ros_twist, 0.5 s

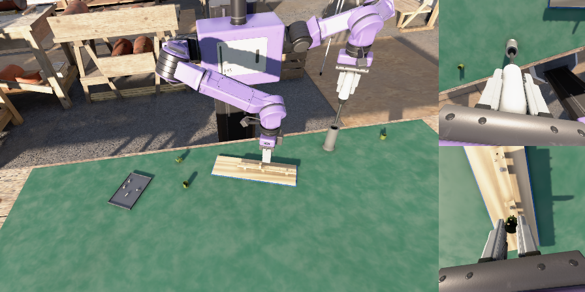R 489 27 82, -1 -1 -100, -92 39 0, 19. L 404 305 276, 0 0 -100, -50 -87 0, 32. Base. Camera 1143 -174 779, -73 4 -68, 11 99 -7

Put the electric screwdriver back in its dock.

right_twist: {linear: {x: 0.001, y: 0.010, z: -0.044}, angular: {x: 0.00, y: 0.00, z: 0.04}}
right_gripper: {position: 0.014}
left_twist: {linear: {x: 0.000, y: 0.000, z: 0.000}, angular: {x: 0.00, y: 0.00, z: 0.00}}
left_gripper: {position: 0.022}
cmd_vel: {linear: {x: 0.000, y: 0.000}, angular: {z: 0.000}}
